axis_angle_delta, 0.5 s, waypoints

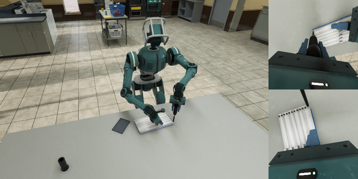R 567 -113 50, 0 58 -81, 100 0 0, 0. L 563 -4 164, 0 0 -100, -50 -87 0, 35. Base. Camera 1366 -572 999, -79 23 -57, 28 96 0

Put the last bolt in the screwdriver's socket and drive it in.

right position: 0.1 -0.1 0.0
left position: -0.2 0.1 -1.2; rotation: 0.10 0.23 -0.97 0.3; gripper: 0.0
base: 0.0 0.0 0.0
